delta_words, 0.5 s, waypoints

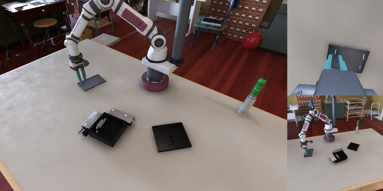R -359 617 787, -1 100 0, 68 0 74, 18. Camera 652, 1 68 73, 100 -1 0

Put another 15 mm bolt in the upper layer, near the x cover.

R left 1 down 19 cw 6 close 6
